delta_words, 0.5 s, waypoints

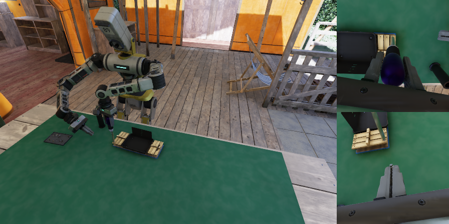R -473 765 815, 76 61 -21, -26 -1 -97, 2. L -334 661 795, 0 100 0, -87 0 50, 35. Base. Camera 852, 1 59 81, 100 -2 0

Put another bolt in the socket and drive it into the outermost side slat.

R right 0 close 2 L left 14 up 37 near 2 tipaway 2 tipleft 9 close 35 B500500500
